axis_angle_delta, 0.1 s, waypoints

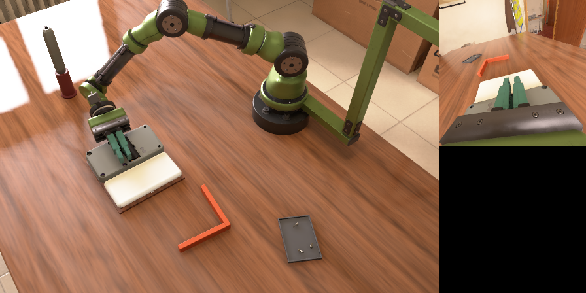R 463 -79 66, 13 96 -24, 99 -14 -2, 9. Camera 687 625 912, -39 -52 -76, -80 59 0

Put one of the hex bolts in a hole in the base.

position: -1.9 7.6 1.0; rotation: -0.44 0.29 0.85 14.6; gripper: 1.0
